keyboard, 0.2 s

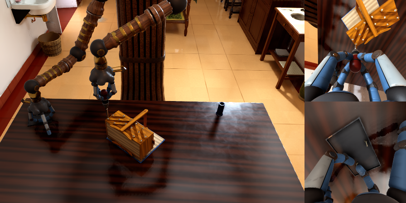R -686 1218 1180, 0 100 0, 86 0 51, 13, tips 0 -17 163, 146 0 157, 0 16 163, -146 0 157. L -237 876 1045, -2 100 3, 88 3 -48, 28, tips 0 23 178, 22 0 177, 1 -24 178, -24 0 178. Base. Camera 1982, 1 66 75, 100 -2 0

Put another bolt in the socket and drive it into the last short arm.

R> d1 s1 L> x15
